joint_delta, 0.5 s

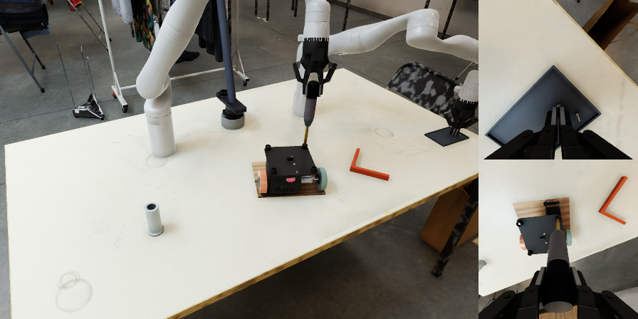R joints 49 30 -22 70 31 85 78, 398 67 314, 29 -16 -94, 50 87 1, 33. L joints -21 67 54 67 -52 70 -58, 504 758 28, -1 0 -100, 75 67 0, 2. Camera 1190 -627 787, -71 39 -59, 48 88 1

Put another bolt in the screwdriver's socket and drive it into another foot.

R502497500507501496495490 L500500500500500500500499
